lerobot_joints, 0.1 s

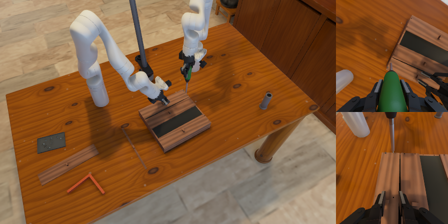R joints 8 29 -28 126 -46 24 109, 310 -11 882, -12 52 -85, 99 15 -5, 28. L joints 17 3 -24 116 1 60 -71, 286 138 1007, 2 -2 -100, 50 -87 2, 39. Camera 1078 -391 1966, -51 27 -82, 45 89 1
{"right_j1.pos": 7.8, "right_j2.pos": 29.4, "right_j3.pos": -28.0, "right_j4.pos": 125.9, "right_j5.pos": -46.1, "right_j6.pos": 24.0, "right_j7.pos": 108.6, "right_grip.pos": 32, "left_j1.pos": 16.8, "left_j2.pos": 2.7, "left_j3.pos": -23.9, "left_j4.pos": 116.3, "left_j5.pos": 1.2, "left_j6.pos": 59.8, "left_j7.pos": -71.2, "left_grip.pos": 45}

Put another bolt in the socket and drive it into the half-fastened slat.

{"right_j1.pos": 18.9, "right_j2.pos": 24.3, "right_j3.pos": -20.7, "right_j4.pos": 128.9, "right_j5.pos": -45.9, "right_j6.pos": 20.4, "right_j7.pos": 100.9, "right_grip.pos": 32, "left_j1.pos": 16.9, "left_j2.pos": 2.9, "left_j3.pos": -23.9, "left_j4.pos": 116.5, "left_j5.pos": 1.3, "left_j6.pos": 59.4, "left_j7.pos": -71.4, "left_grip.pos": 0}
